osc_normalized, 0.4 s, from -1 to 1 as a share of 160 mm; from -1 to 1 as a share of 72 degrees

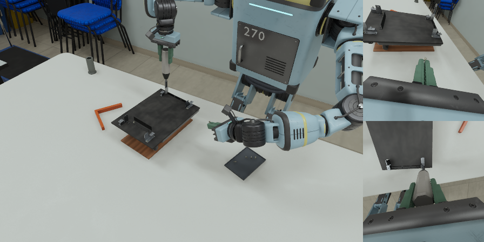R 357 -310 267, 0 0 -100, 21 -98 0, 33. L 463 13 153, -21 -84 -50, -97 25 0, 2. Base. Camera 1107 371 826, -59 -46 -67, -63 77 3

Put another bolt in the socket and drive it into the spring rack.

[-0.002, -0.003, 0.037, 0.002, -0.001, 0.019, 0.98, 0.000, 0.000, 0.000, 0.000, 0.000, 0.000, 1.00, 0.000, 0.000, 0.000]
